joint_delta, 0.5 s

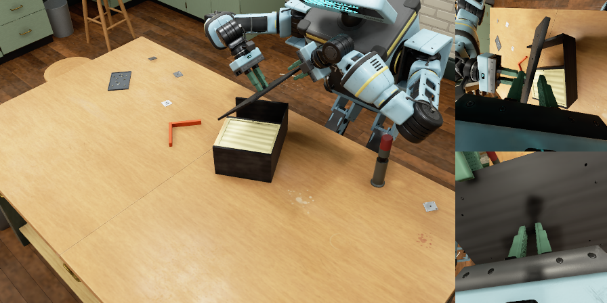R joints 117 51 -66 113 -63 73 -29, 459 -116 296, -1 68 -73, 100 2 1, 17. L joints 120 30 -60 118 -75 69 -88, 395 -28 357, 0 -73 -68, -1 68 -73, 26. Torso joints 365. Base. Camera 1458 784 1210, -50 -55 -67, -70 71 -6

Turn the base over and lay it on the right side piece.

R518497488494495512577483 L517561547489578577455523 B500500500
